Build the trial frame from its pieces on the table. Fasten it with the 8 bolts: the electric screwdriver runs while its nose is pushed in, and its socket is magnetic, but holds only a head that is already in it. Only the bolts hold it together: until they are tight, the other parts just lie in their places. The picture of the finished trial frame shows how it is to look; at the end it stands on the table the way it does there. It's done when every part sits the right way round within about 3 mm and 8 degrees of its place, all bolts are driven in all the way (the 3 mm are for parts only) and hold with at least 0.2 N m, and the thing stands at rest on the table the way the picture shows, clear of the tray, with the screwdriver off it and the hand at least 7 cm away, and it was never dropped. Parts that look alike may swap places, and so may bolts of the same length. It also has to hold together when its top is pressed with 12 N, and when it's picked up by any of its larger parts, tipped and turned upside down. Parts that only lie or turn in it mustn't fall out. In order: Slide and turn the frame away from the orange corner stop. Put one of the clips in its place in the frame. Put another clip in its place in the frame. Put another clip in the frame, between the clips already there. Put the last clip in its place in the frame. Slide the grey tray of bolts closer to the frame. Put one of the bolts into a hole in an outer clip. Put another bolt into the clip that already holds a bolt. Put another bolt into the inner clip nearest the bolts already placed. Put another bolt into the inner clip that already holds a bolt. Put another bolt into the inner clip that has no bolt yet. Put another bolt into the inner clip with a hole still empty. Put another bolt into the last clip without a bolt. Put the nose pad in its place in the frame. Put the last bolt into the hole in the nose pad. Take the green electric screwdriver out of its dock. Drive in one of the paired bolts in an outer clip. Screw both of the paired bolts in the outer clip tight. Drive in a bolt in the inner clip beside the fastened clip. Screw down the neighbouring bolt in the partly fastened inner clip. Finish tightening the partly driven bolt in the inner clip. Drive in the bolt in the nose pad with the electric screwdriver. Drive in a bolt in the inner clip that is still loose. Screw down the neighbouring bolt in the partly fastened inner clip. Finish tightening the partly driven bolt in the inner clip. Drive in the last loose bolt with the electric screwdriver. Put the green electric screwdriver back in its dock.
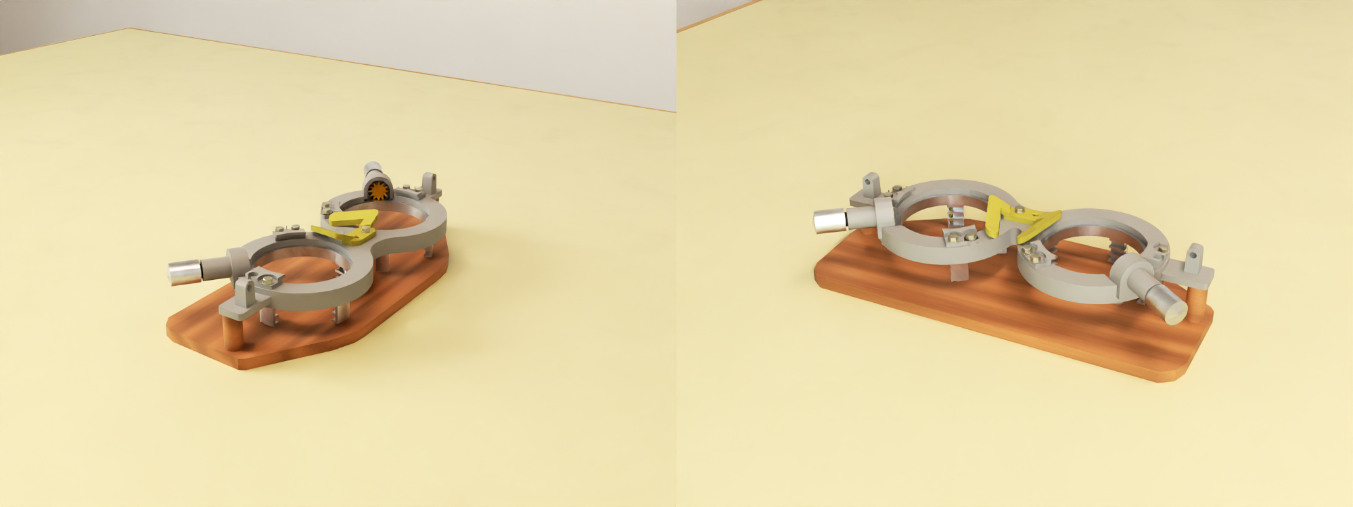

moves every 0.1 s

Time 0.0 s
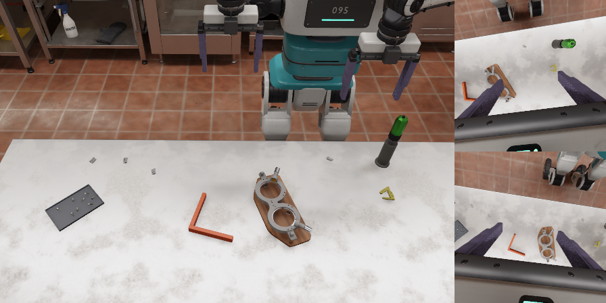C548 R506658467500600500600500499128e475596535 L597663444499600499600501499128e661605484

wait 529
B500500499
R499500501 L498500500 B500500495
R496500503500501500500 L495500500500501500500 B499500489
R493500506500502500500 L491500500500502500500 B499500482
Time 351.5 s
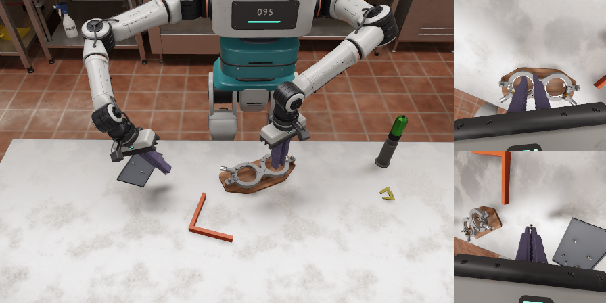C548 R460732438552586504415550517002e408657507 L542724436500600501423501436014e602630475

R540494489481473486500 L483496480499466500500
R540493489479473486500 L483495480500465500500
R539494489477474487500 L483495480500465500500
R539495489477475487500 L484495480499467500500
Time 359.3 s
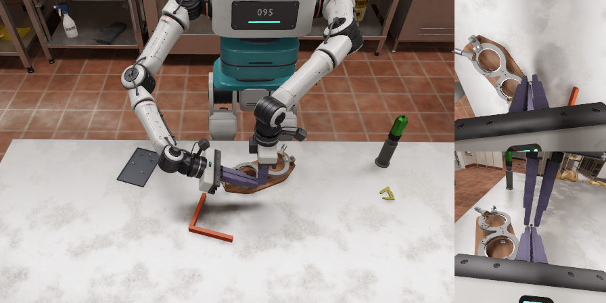C548 R527728422592540499499500400002e435686491 L530724422499600500499500400011e581637474

L500500500500500500497
hold
L500500500500500500497
hold
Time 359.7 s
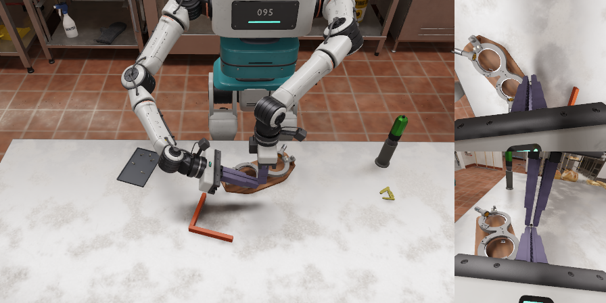C548 R527728422592540499499500400002e435686491 L530724422499600500499500400006e581637474

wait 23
R500500500500500500515
R500500500500500500507
hold
hold
hold
hold
hold
R496500500
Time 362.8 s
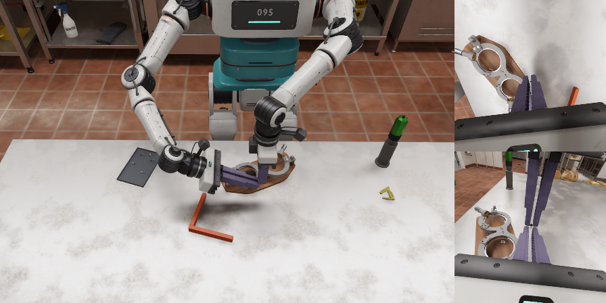C548 R527728422592540499499500400008e435686491 L530724422499600500499500400006e581637474

R492499500 L500499500
R486498501 L501498504500501500500
R482497501 L502498509500504500500
R481494501502501500500 L504500518500508500500
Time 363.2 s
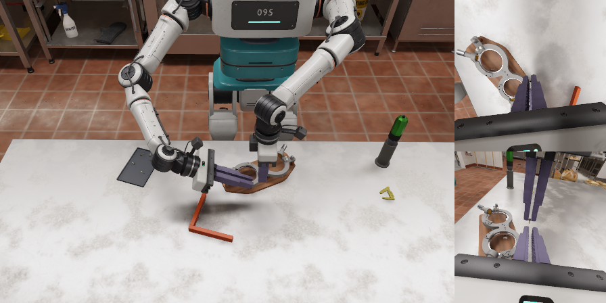C548 R522727423592540499499500400008e432685492 L530724424499600500497500400006e583636474

R482491501504502501500 L506502528500511500500
R483490502509505503500 L508504538501515500500
R482493503516508504500 L508506545501518500500
R478498506523512505500e483483505 L507509544501518501500
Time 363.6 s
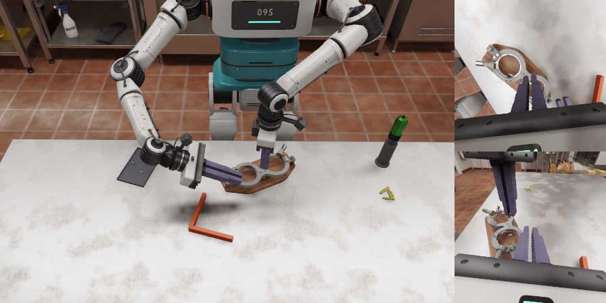C548 R514724423590544498491514401008e427681494 L533725440499600500475500403006e593628475

R474502508527515507500 L507511539501516500500
R472505507529518507500 L506511530501512500500
R472507507530520507500 L503510520501508500500
R472508507530521507500 L502509510501504500500
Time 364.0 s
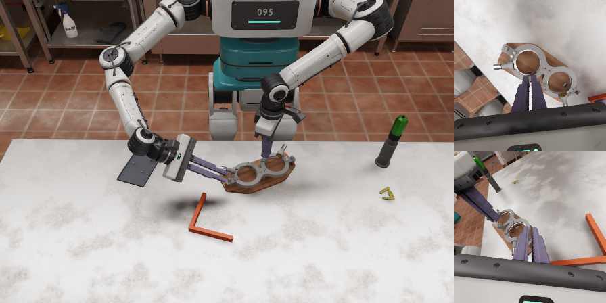C548 R502726427584554496463551422008e419673498 L536730453499600501457500410006e598626476

R472508508529521507500 L501507504501502500500
R473507508528522507500
R473507508527523507500 L500501500
R472507507526524507500
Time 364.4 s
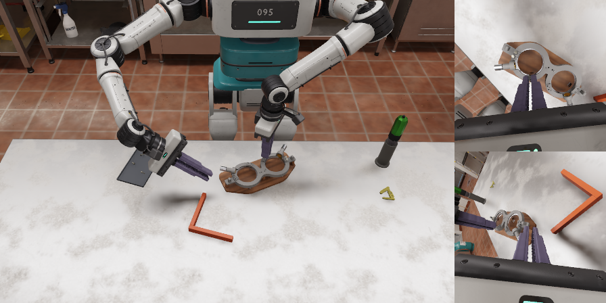C548 R490729430576565494438571467008e413667503 L536732454499600501455501411006e598627476

R472506507526525507500
R472506508525526506500
R471507509524527506500
R472507509523528506500
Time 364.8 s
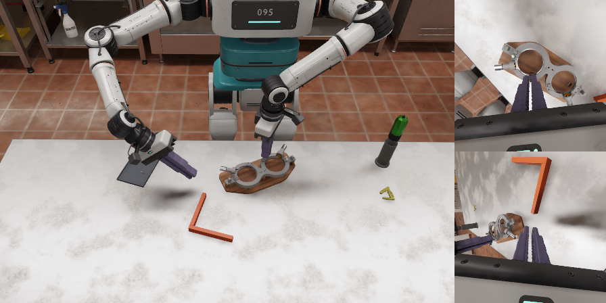C548 R477732434567574492429567521008e408662508 L536732454499600502455501411006e598627476

R473507508522529506500
R473507508522529506500
R473507509521530505500e493488510
R473507508519531505500
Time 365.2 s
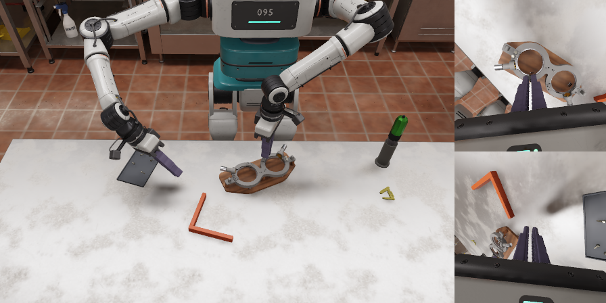C548 R465735438556582490445546569008e404657513 L536732454499600502455501411006e598627476

R473507508518531505500
R473507508518532505500
R472506508517533504500
R471507509515533504500
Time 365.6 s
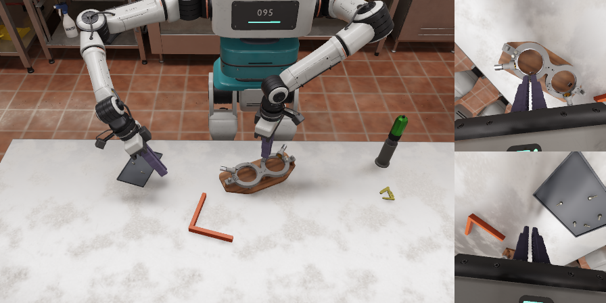C548 R452738441545589488484521597008e402655518 L536732454499600502455501411006e598627476

R472507509514533504500
R475506507512531504500
R478505506510527503500
R483504505507520502500
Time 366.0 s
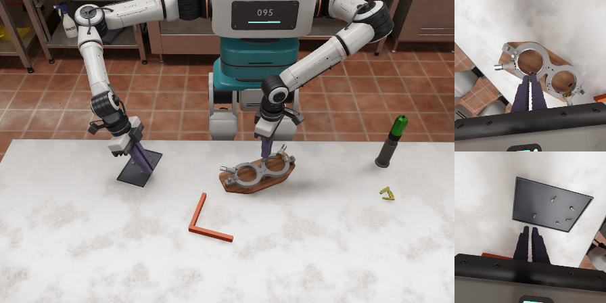C548 R441741445534593486529503596008e400654523 L536732454499600502455501411006e598627476

R488503503504513502500
R494501501502507501500
hold
R500500500
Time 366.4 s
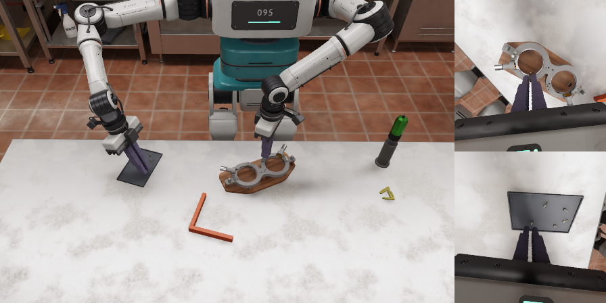C548 R438742446531594486541500591008e399653524 L536732454499600502455501411006e598627476

hold
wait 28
R500501500500499500500 L501501499
R500502500
R501504500501498500500 L501502499
